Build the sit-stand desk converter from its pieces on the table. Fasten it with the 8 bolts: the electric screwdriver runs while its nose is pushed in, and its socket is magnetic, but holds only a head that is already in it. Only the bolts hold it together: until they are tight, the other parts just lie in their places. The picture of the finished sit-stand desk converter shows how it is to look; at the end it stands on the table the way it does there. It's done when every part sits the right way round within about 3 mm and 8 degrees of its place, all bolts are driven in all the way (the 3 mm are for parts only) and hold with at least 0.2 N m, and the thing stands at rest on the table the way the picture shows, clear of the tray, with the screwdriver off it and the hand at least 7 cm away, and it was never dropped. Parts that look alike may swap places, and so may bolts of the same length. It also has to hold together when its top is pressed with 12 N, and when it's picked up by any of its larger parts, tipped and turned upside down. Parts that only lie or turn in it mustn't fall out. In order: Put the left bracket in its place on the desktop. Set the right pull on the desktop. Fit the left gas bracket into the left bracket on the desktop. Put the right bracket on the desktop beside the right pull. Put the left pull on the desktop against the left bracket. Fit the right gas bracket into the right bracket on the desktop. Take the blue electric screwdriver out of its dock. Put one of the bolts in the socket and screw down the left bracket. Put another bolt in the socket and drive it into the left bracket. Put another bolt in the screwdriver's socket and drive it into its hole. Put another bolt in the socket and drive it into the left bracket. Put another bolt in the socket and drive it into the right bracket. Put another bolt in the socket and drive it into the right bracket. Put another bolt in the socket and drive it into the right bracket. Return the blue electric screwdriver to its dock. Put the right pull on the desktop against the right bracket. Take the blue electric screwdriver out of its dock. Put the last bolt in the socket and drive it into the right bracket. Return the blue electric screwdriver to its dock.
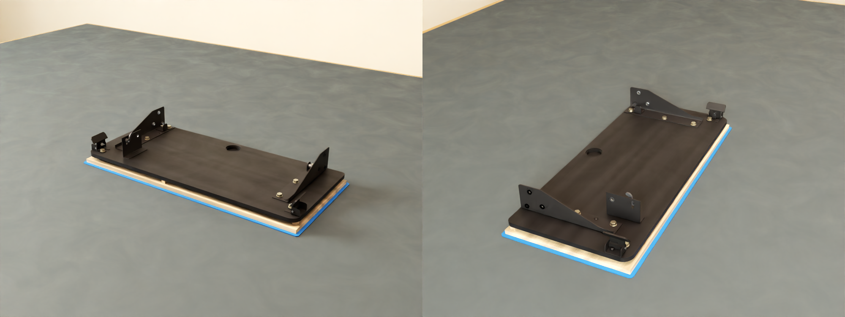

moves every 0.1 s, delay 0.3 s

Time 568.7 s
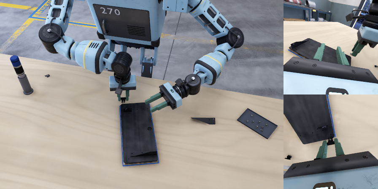C546 R480723462498600503400498490024e410657488 L508708439411516456456501590039e605680519

R500503501
hold
hold
hold
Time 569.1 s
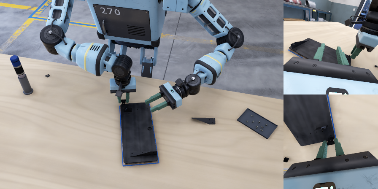C546 R480727463498600503400498490024e410660488 L508708439411516456456501590039e605680519

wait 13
R500501499
R501502499
R502503499
R501503499
R501502499
R501501499
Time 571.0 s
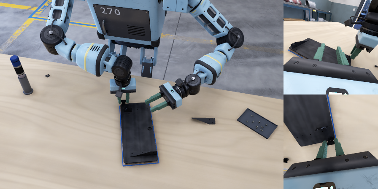C546 R480728463498600503400498490024e410660488 L508708439411516456456501590039e605680519

R500501499
hold
R500501499
R500502499
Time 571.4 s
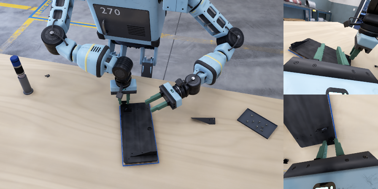C546 R480729462498600503400498490024e411660489 L508708439411516456456501590039e605680519

hold
R500501500
R500501500
hold
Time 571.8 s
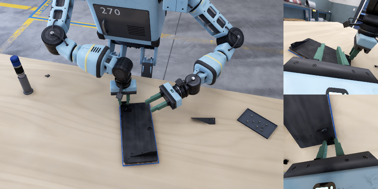C546 R480729462498600503400498490024e411660489 L508708439411516456456501590039e605680519

R500500500
hold
hold
hold
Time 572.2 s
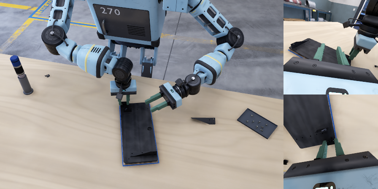C546 R480729462498600503400498490024e411661489 L508708439411516456456501590039e605680519

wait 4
R500501499
hold
R501502499
hold
R501502500
R501502501
R500502501
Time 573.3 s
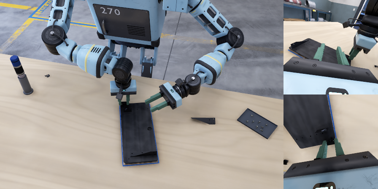C546 R480729462497600503400498490024e412660489 L508708439411516456456501590039e605680519

hold
R499503500
hold
R499503499
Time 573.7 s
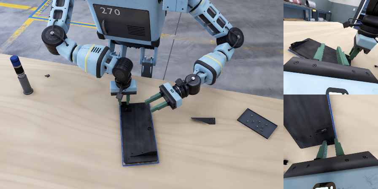C546 R480729462498600503400498490024e411661489 L508708439411516456456501590039e605680519

R500502498
R501503498
R502503499499501500500
hold
R502502501
